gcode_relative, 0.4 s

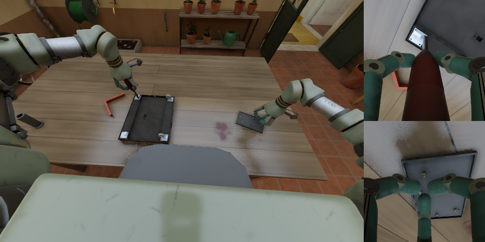R 499 -414 786, 5 9 -99, -52 86 6, 11, tips 0 -14 133, 12 7 133, -11 7 132. L 571 306 923, 18 -1 -98, -49 -87 -8, 25, tips 0 22 145, 15 -12 145, -18 -8 145. Base. Camera 96 4 1365, 53 4 -85, 7 -100 0

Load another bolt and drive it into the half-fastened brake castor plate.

T1 G91 G1 X0.0 Y0.0 Z0.0 A0.0 B0.0 C0.0 S10.6
T2 G91 G1 X-0.1 Y-0.8 Z-2.6 A0.0 B0.0 C0.0 S9.9
